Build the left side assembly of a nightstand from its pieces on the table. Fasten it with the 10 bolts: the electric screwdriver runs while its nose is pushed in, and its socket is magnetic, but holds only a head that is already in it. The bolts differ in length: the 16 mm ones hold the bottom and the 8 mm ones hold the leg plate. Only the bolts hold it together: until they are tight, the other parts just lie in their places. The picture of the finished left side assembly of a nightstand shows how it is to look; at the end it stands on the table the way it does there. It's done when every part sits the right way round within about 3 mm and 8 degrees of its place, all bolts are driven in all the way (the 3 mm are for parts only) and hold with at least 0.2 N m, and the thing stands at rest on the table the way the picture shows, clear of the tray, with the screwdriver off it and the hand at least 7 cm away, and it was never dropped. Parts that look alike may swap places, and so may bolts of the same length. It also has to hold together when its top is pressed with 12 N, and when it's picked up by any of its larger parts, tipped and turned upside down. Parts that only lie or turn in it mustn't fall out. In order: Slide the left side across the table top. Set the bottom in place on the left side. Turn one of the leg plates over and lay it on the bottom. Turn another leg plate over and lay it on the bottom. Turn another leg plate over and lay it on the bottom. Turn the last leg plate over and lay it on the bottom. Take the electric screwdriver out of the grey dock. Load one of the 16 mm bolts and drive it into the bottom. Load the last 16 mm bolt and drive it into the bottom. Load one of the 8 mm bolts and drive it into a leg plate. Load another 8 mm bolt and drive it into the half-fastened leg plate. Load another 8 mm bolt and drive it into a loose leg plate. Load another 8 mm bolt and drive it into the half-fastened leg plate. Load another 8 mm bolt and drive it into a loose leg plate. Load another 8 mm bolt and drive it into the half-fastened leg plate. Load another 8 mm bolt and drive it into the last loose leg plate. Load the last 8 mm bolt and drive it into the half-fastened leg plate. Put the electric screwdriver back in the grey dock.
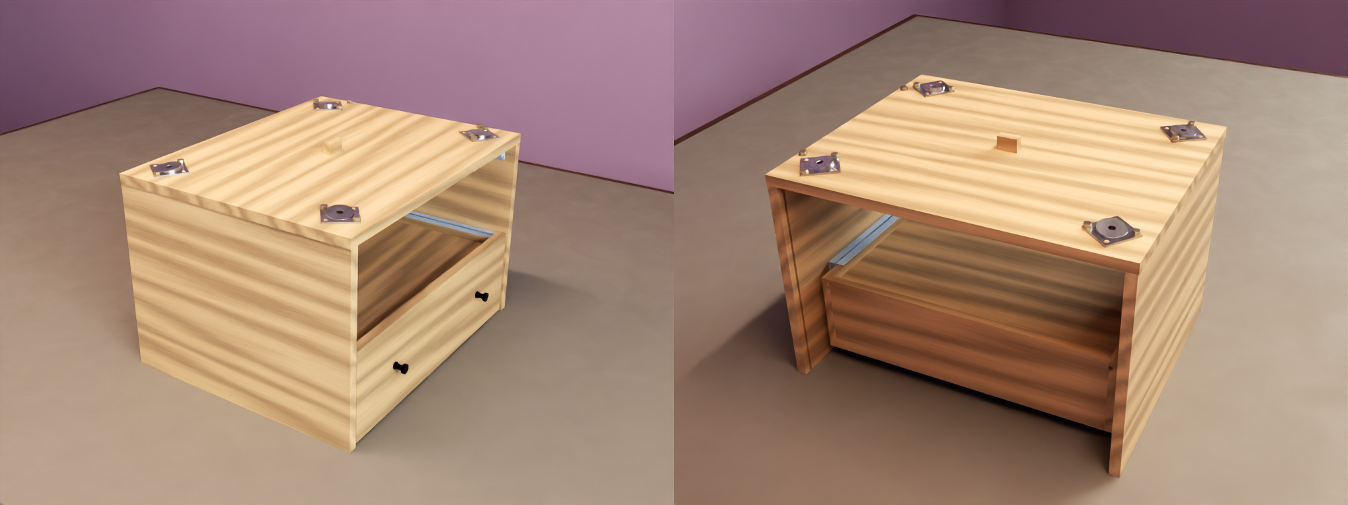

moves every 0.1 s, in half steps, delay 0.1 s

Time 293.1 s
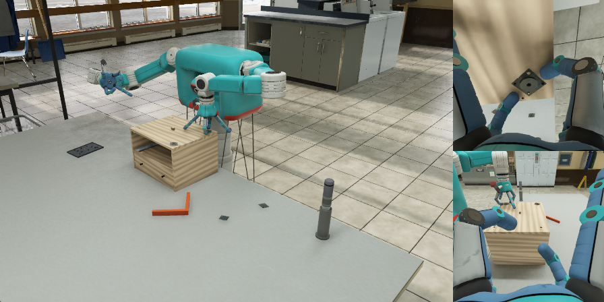C525 R374620692571500430451571449040t500473611i590500614m500527611r404500609e365642792 L479655634500600500515500599039t500526611i596500608m500474612r407500612e542594600

Lr497500497
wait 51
L501494502
L503490500
L506482495500496500500
L512476486500490500500
L526472471500478500500
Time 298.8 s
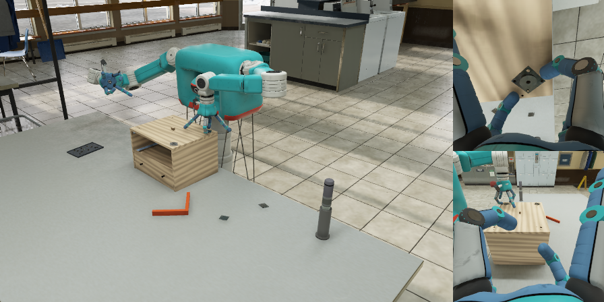C525 R374620692571500430451571449040t500473611i590500614m500527611r404500609e365642792 L480653634500600500514500599039t500526611i596500608m500474612r407500611e543593600

L540472457500468500500e567468520
L554480445500460500500
L559490436500454500500
L564502432500452500500
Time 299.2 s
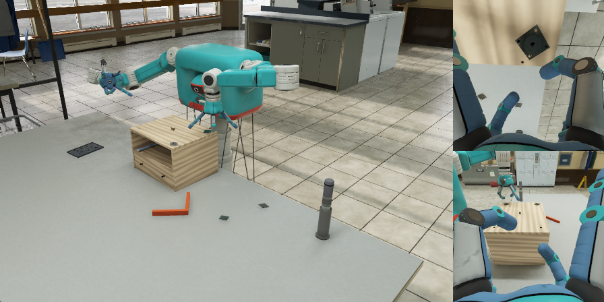C525 R374620692571500430451571449040t500473611i590500614m500527611r404500609e365641792 L487649625500600500491500600039t500526611i596500608m500474612r407500611e557587604

L564510429500452500500
L564516429500452500500
L563522430499452498500
L562526433499454498500
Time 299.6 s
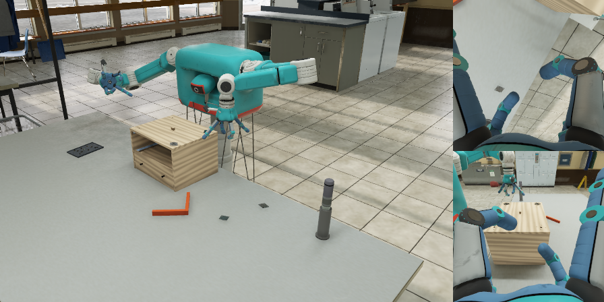C525 R374620692571500430451571449040t500473611i590500614m500527611r404500609e365642792 L499651611500600500460499592039t500526611i596500608m500474612r407500611e573584612

L561528434500454500500
L561530434498452501500
L559534436499452498500
L558540437499454498500
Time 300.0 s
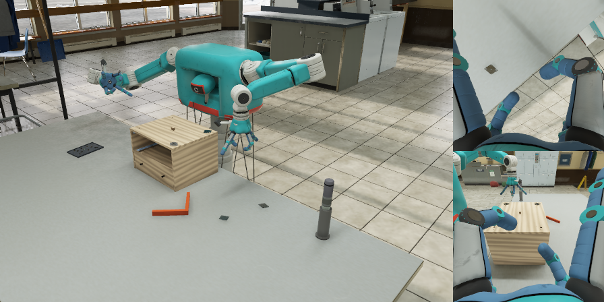C525 R374620692571500430451571449040t500473611i590500614m500527611r404500609e365642792 L514658595500600500427500568039t500526611i596500608m500474612r407500611e580583618

L558544437500452500500
L557548440498452501500
L554552445498454501500
L546560451499454498500
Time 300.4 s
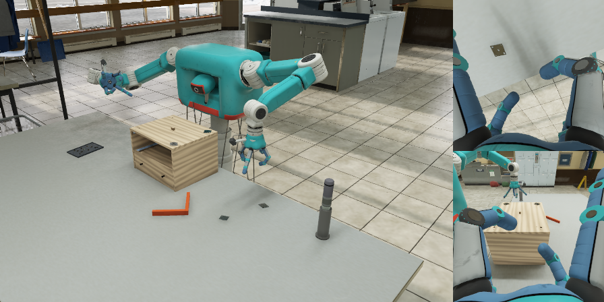C525 R374620692571500430451571449040t500473611i590500614m500527611r404500609e365641792 L525667582500600500409500542039t500526611i596500608m500474612r407500611e581584619

L539566456499456498500
L531566464500464500500
L524562475500472500500e483526480
L516548485497482500500
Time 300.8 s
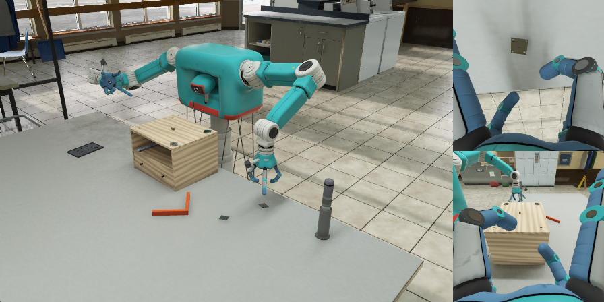C525 R374620692571500430451571449040t500473611i590500614m500527611r404500609e365641792 L535681572500600500400500510039t500526611i596500608m500474612r407500611e578591615

L507530492497492500500
L504516499500496500500
hold
hold
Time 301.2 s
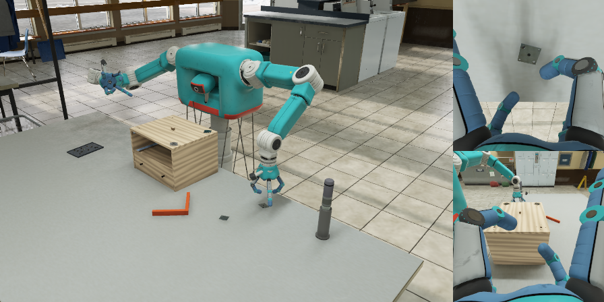C525 R374620692571500430451571449040t500473611i590500614m500527611r404500609e366641792 L538691569500600500400500498039t500526611i596500608m500474612r407500611e576594612

hold
hold
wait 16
L500498500500502500500
L500498500500510500500
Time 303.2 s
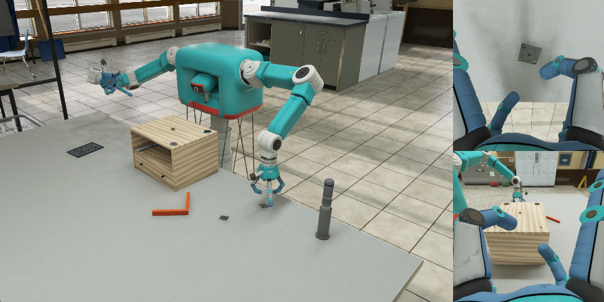C525 R374620692571500430451571449040t500473611i590500614m500527611r404500609e366641792 L538691569500600500400500498039t500526611i596500608m500474612r407500611e576594612

L497502500500524500500
L495508496500544500500
L492512493500564500500
L491514492500580500500
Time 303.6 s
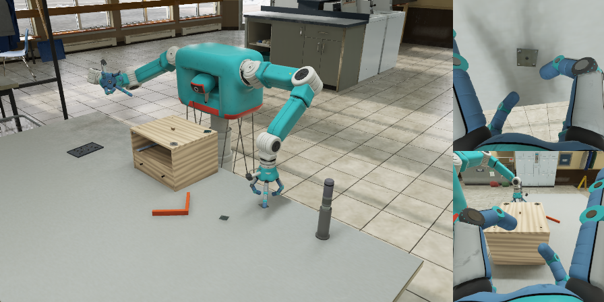C525 R374620692571500430451571449040t500473611i590500614m500527611r404500609e366641792 L537692568500600500401500516039t500526611i596500608m500474612r407500611e575595612

L491516492500586500500
L492518493500582500500
L494518495498572501500
L495520496498550501500e487510492
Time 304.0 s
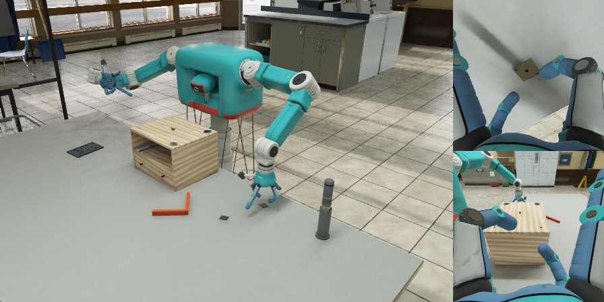C525 R374620692571500430451571449040t500473611i590500614m500527611r404500609e366641792 L535697566500600500428500570039t500526611i596500608m500474612r407500611e573599610

L496520498500528500500
L497518500
L501516502
L501512502
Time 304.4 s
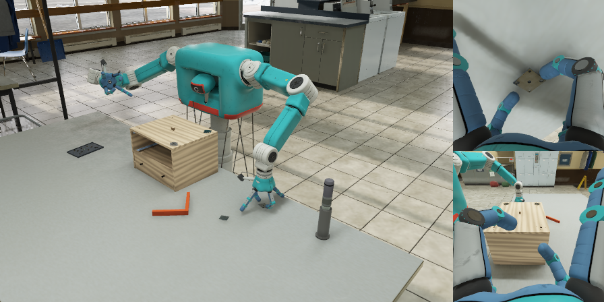C525 R374620692571500430451571449040t500473611i590500614m500527611r404500609e366641792 L534702566500600500448500585039t500526611i596500608m500474612r407500611e571602608

L501508502
hold
L501500502
hold
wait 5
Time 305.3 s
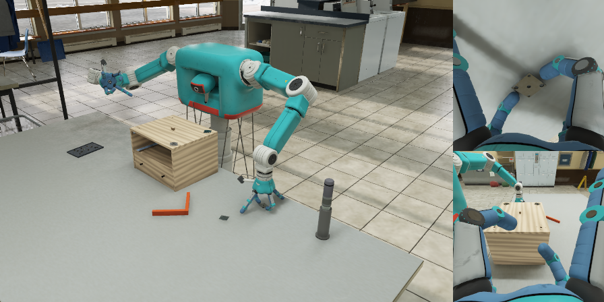C525 R374620692571500430451571449040t500473611i590500614m500527611r404500609e366641792 L534704566500600499448501585039t500526611i596500608m500474611r407500611e570604608

Lt500495500m500505500
hold
Lm500505500
Lt500497500m500505500
Lt500497500m500505500
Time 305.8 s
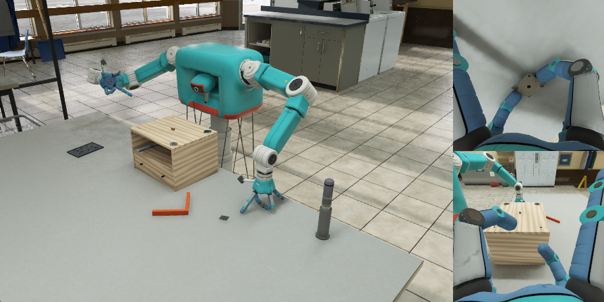C525 R374620692571500430451571449040t500473611i590500614m500527611r404500609e366641792 L534704566500600500448500585029t500521611i596500608m500479611r407500611e570604608

Lm500505500
Lt500501500m500501500
Lt500499498i498500502m500504497r499500499
L501500502t500498498i495500504m500505497r501500501
Lt500496498i495500504r503500502
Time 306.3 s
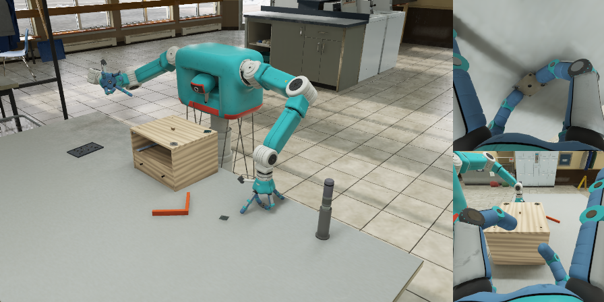C525 R374620692571500430451571449040t500473611i590500614m500527611r404500609e366641792 L534704566500600500448500585026t500521611i596500609m500481611r407500611e570604608

Lt500497499i495500504r503500503
Li495500504r504500503
L500500500i495500504r505500504
Li495500504
Li495500504
Li496500503r504500503
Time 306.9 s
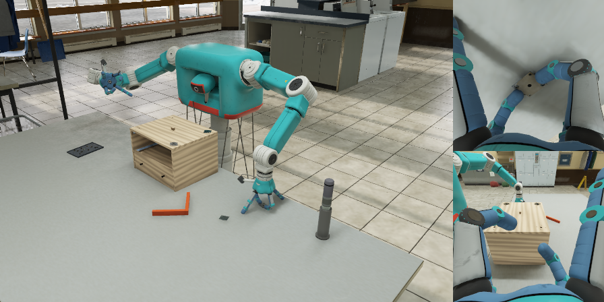C525 R374620692571500430451571449040t500473611i590500614m500527611r404500609e366641792 L534704566500600499448500585024t500520610i592500613m500482610r408500612e570604608

hold
hold
L501500502m500504499
hold
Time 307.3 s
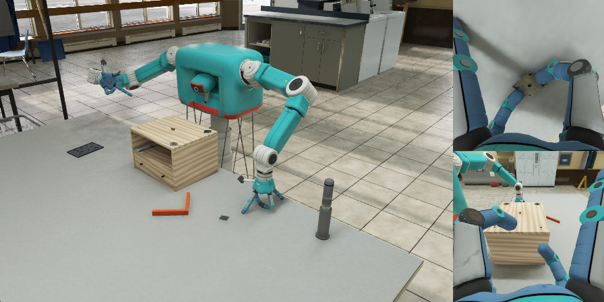C525 R374620692571500430451571449040t500473611i590500614m500527611r404500609e366641792 L534704566500600499448500585023t500519610i590500614m500483610r408500612e570603608

L501494502
L501488502t500497499
L500484500m500505498r504500503
L502482499
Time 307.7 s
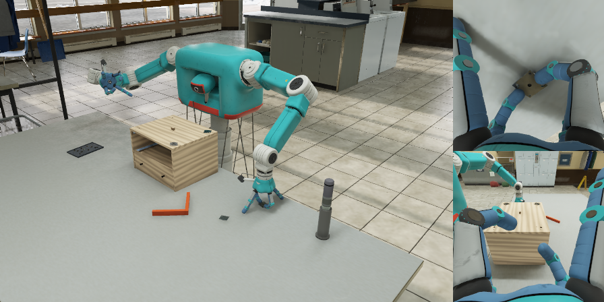C525 R374620692571500430451571449040t500473611i590500614m500527611r404500609e366641792 L534703566500600500448500585021t500519610i587500616m500484610r411500615e571603608

Lt500497499
hold
hold
Lm500505498
hold
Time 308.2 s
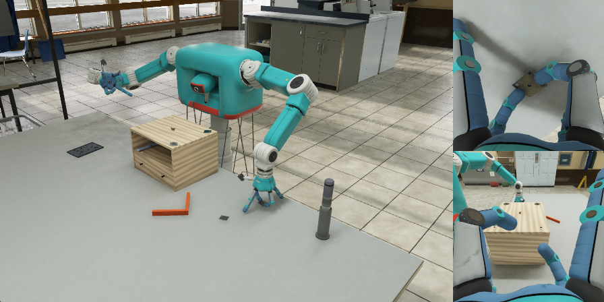C525 R374620692571500430451571449040t500473611i590500614m500527611r404500609e366641792 L534701566500600500448500585021t500518610i586500617m500484611r413500616e571602608

Lm500505497
hold
hold
hold
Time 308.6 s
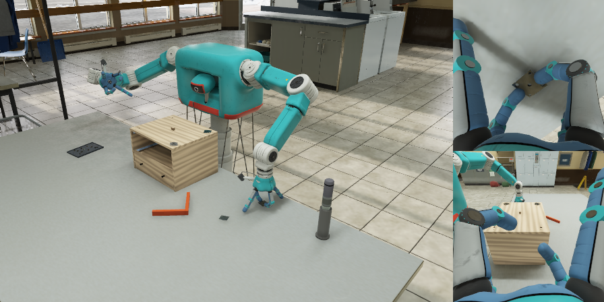C525 R374620692571500430451571449040t500473611i590500614m500527611r404500609e366641792 L534701566500600500448500585021t500518611i586500617m500484611r413500616e571602608

hold
hold
Lt500497499
hold
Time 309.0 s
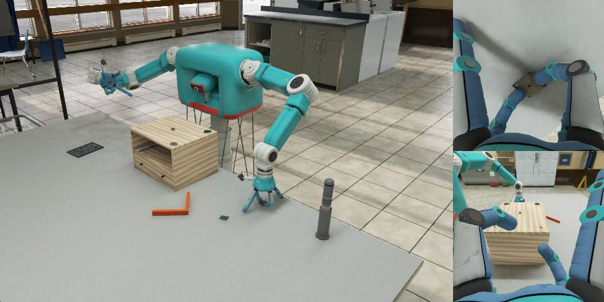C525 R374620692571500430451571449040t500473611i590500614m500527611r404500609e366641792 L534701566500600500448500585019t500518610i586500617m500485610r413500616e571602608

hold
hold
Lt500496498m500506497r501500500
Li501500499r502500501
R503496498 L498490501m500505497r503500502
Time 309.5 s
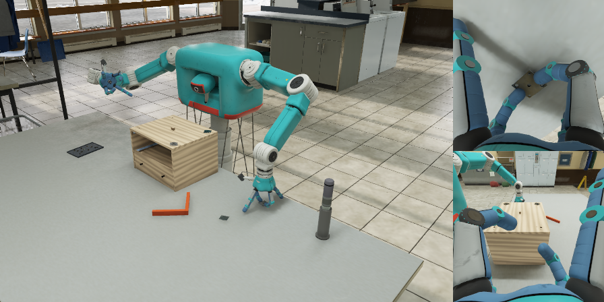C525 R374620692571500430451571449040t500473611i590500614m500527611r404500609e366641792 L534701566500600500448500585019t500518611i586500617m500485610r414500616e571602608

R511496492 L495480504m500505498r504500503
R521496482 L489466508501500502500t500497499m500504498r503500502
R534498469 L482448513502498503500i504500497r500500499
R546498458 L473434520506496505500i505500496r497500498
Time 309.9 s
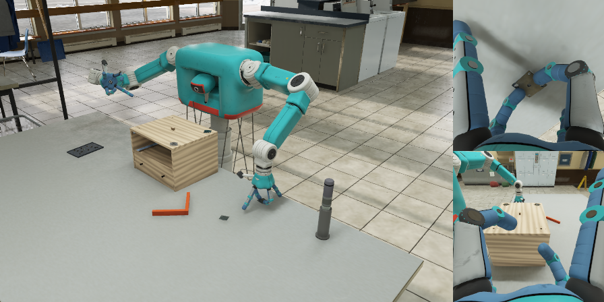C525 R376620690571500430451571449040t500473611i590500614m500527611r404500609e366642790 L533698566500600500448500585019t500517611i583500619m500485611r417500619e572600609

R556498451 L466426525509492508500i506500496r498500499
R559496446 L459428528513488510500m500504498
R561496444 L456434531515486514500t500498499i505500496r499500499
R562498443 L453442530518486514500r497500498
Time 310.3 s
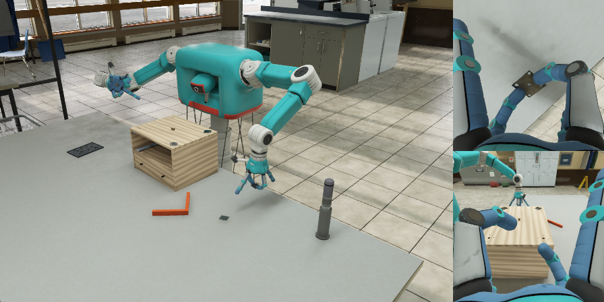C525 R386620680572500430451571449040t500473611i590500614m500527611r404500609e366644783 L527685571495600504444493583018t500517611i585500617m500485611r415500617e574593611

R564498442 L451446532519486516500i502500498r498500498
R564496442 L450448533519486516500r499500499
R562496443 L451448534518486514500i504500497
R558498447e498492447 L449450536520486513500
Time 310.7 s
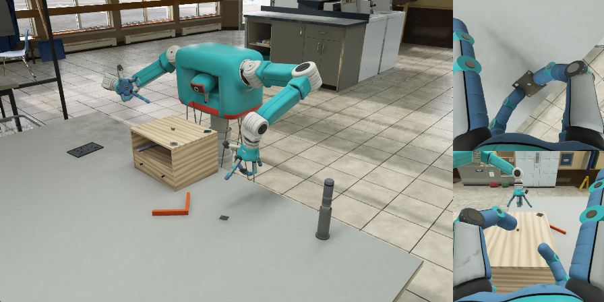C525 R401620666572500430451571449040t500473611i590500614m500527611r404500609e366645771 L514672579481597518437474573018t500517611i586500617m500485611r414500616e575590612

R548498451 L449454536521486514500
R538496461 L448456537522486513500
R528494474 L448456537521486512500
R518496487 L446458538521486512500e488494494
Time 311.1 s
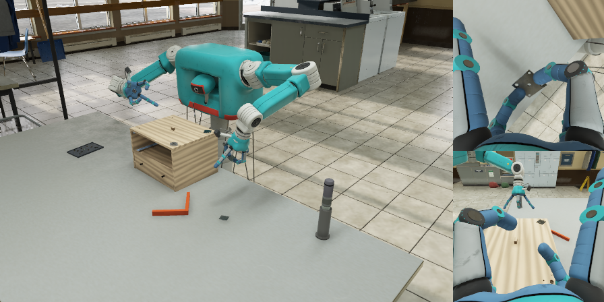C525 R412620655572500430451571449040t500473611i590500614m500527611r404500609e366643761 L503662587470591530433458561018t500517611i588500616m500485611r413500616e574590612

L446458538521486512500
L446460538521488512500
L446462538523488510500
L444460539523488510500
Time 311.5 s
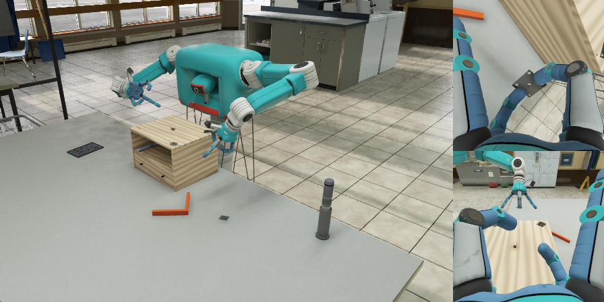C525 R414620653571500430451571449040t500473611i590500614m500527611r404500609e366643759 L490653595459582540431444546018t500517611i588500616m500485611r413500616e572589611

L446460538523490510500
L446462538523490510500
L444464539524488509500
L446464541524490509500
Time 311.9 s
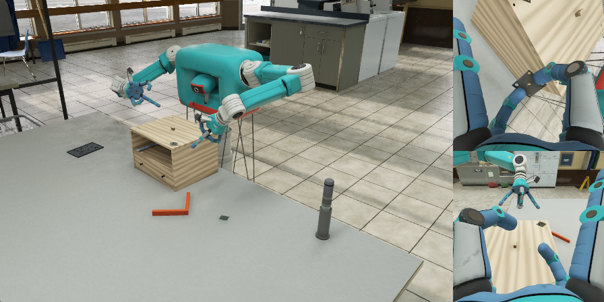C525 R414620653571500430451571449040t500473611i590500614m500527611r404500609e366643759 L479646602451572548433433532018t500517611i588500616m500485611r413500616e568591608

L446464541524490509500
L446466541524490509500
L444468542524492509500
L444468542525492506500e470508487
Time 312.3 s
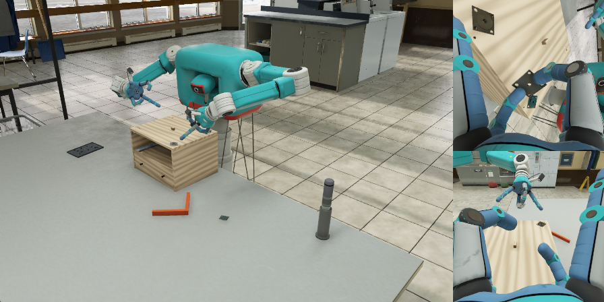C525 R414620653571500430451571449040t500473611i590500614m500527611r404500609e366643759 L465638612441558557436424511018t500517611i588500616m500485611r413500616e564593606

L444468542525492506500
L445468544526494508500
L445468544526494508500
L444472542526494508500
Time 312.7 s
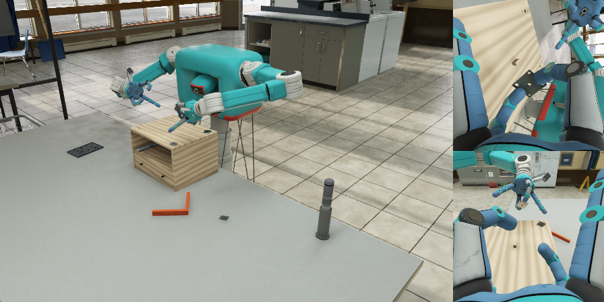C525 R414620653571500430451571449040t500473611i590500614m500527611r404500609e366643758 L453631622436543564440421492018t500517611i588500616m500485611r413500616e557596603

L442472543526494508500
L442474546525494506500
L442476546526496505500
L442476546528496507500t500498499
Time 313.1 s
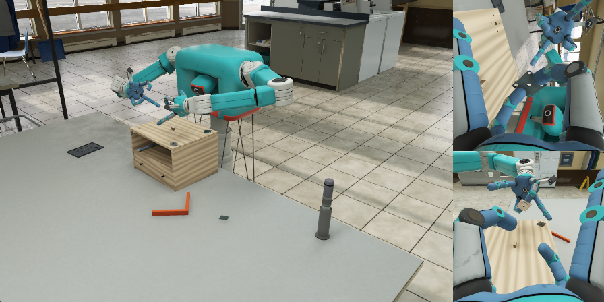C525 R414620653571500430451571449040t500473611i590500614m500527611r404500609e366643758 L440626631431527567444421474017t500516611i588500616m500486611r413500616e548602600

L442480546528496507500
L446482548525498506500e448536497
L451484544522498506500
L460488537518498504500
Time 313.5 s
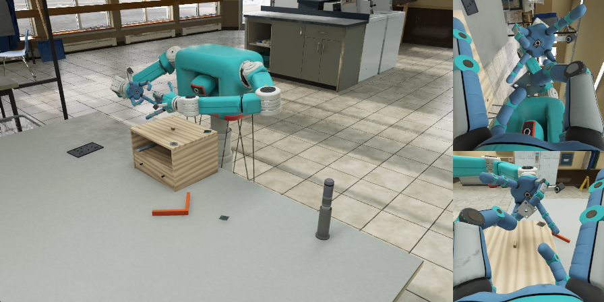C525 R414620653571500430451571449040t500473611i590500614m500527611r404500609e366643759 L427621641429509570448426458016t500516611i588500616m500486610r413500616e537610599

L475492524512500503500
L487494512507500502500
L495496506
hold
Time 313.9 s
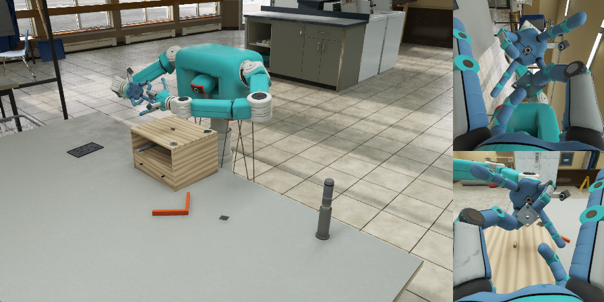C525 R414620653571500430451571449040t500473611i590500614m500527611r404500609e366643759 L421620646429501570450429450016t500516611i588500616m500486610r413500616e530615599

hold
hold
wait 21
R504496499
R508496494
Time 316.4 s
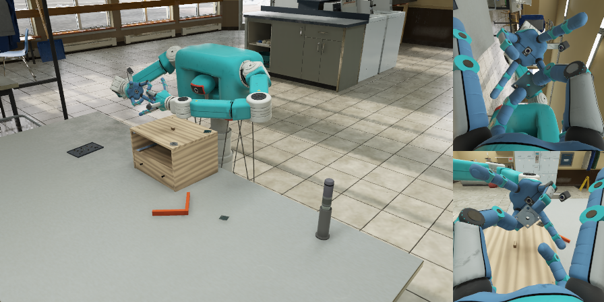C525 R414620653571500430451571449040t500473611i590500614m500527611r404500609e366643759 L420620647429501570450429450016t500516611i588500616m500486610r413500616e530615599

R514494489
R522494483502498499500
R524494482
R521496482
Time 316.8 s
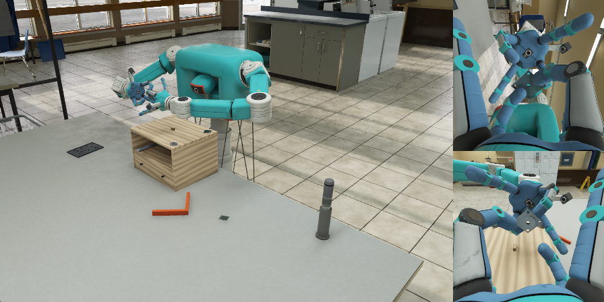C525 R416620651572500430451571449040t500473611i590500614m500527611r404500609e367643755 L420620647429501570450429450016t500516611i588500616m500486610r413500616e530615599

R518496484499500498500
R518496487
R514496492
R509496496
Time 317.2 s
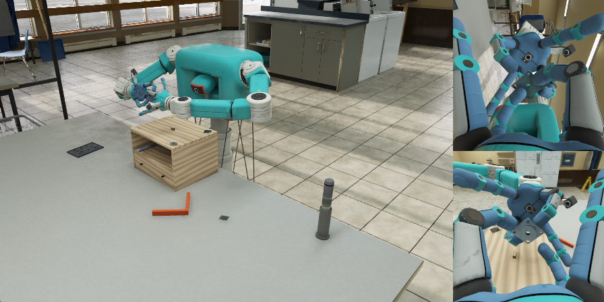C525 R421620647572499431452572449040t500473611i590500614m500527611r404500609e368643751 L420620647429501570450429450016t500516611i588500616m500486610r413500616e530615599

R503496498
hold
hold
hold
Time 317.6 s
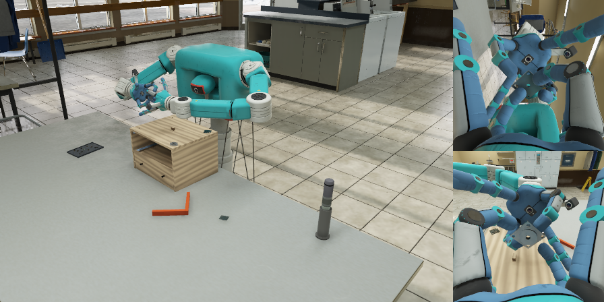C525 R421620646572499431452572449040t500473611i590500614m500527611r404500609e368643750 L420620647429501570450429450016t500516611i588500616m500486610r413500616e530615599

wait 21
Rt500505500i506500495m500495500
hold
Rt500505500m500495500
Rt500504500m500495500
Rm500495500
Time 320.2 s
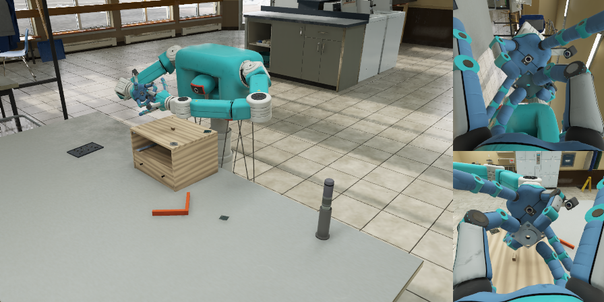C525 R421620646572499431452572449032t500478611i595500610m500523611r404500609e368643750 L420620647429501570450429450016t500516611i588500616m500486610r413500616e530615599

Rt500498500m500495500
Rt500499499m500498499
Rt500500499i499500501r502500501
Ri498500502r503500502
Rt500502500m500498499r503500503
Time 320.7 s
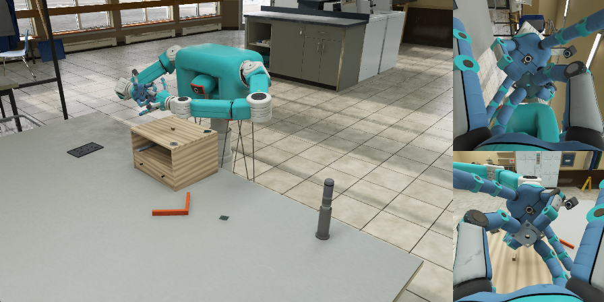C525 R421620646572499431452572449027t500479611i596500609m500519611r406500610e368643750 L420620647429501570450429450016t500516611i588500616m500486610r413500616e530615599

hold
Ri499500501r502500502
Rr501500500
Rr499500499
Rr501500500
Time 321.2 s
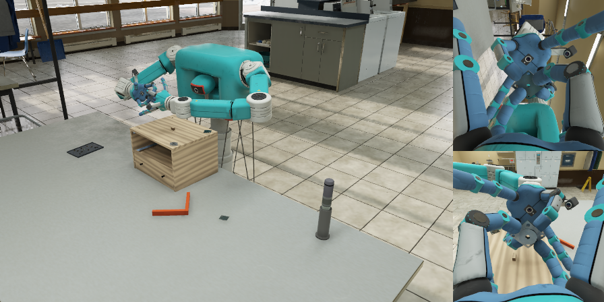C525 R421620646572499431452572449026t500480611i594500610m500519611r408500612e368643750 L420620647429501570450429450016t500516611i588500616m500486610r413500616e530615599

Rt500503498i498500501m500494497r502500502
Ri497500502r505500504
Rt500503498i497500503r505500504
Ri495500504r503500502
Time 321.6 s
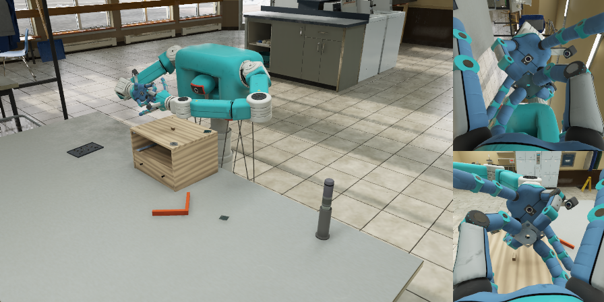C525 R421620646572499431452572449024t500480610i591500612m500518611r410500614e368643750 L420620647429501570450429450015t500515611i588500616m500487610r413500616e530615599

Ri495500504r502500501
Rt500503499r502500501
Rr503500502
Rr503500502
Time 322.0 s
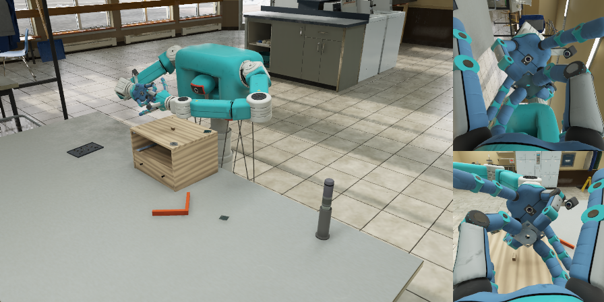C525 R421620646572499431452572449024t500480610i587500616m500518611r414500616e368643750 L420620647429501570450429450015t500515610i588500616m500487610r413500616e530615599

R503496500 Li504500497
Ri501500499 Lt500501500m500499500r498500499
Lt500506501i506500495m500493501r494500496
Ri500500499 Lt500510501i506500495m500488501r492500493
Ri498500501 Lt500510502i505500495m500487502r493500494
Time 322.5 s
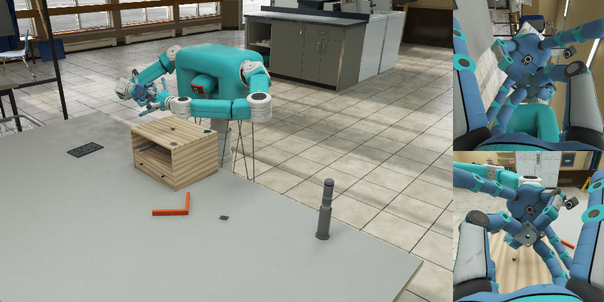C525 R422620646572499431452572449024t500480611i587500616m500518611r416500618e369643750 L420620647429500570450429450017t500517610i591500613m500487610r411500614e530615599

Rt500503498i497500502 Lt500506500i503500497m500486502r497500497
Li503500497m500487503r498500498
Li502500498m500487503
Li502500498m500487504r498500498
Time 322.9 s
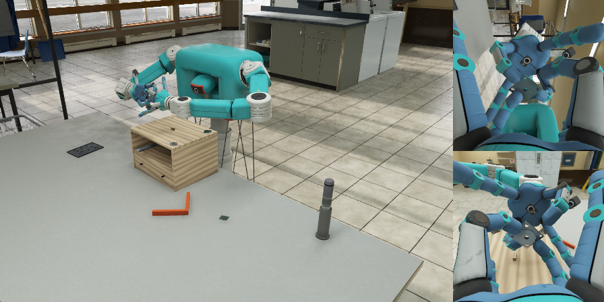C525 R422620646572499431452572449023t500480611i584500618m500518611r416500618e369643750 L420619646428500570451429450034t500526611i593500612m500479608r408500612e530615599

Lm500486504r498500498
Li502500498m500486504r498500498
Li502500498m500485505r498500498
Li502500498m500485505
Rm500496498 Lm500485505
Lm500484506r496500497
Li504500497m500483506
Ri498500501r502500501
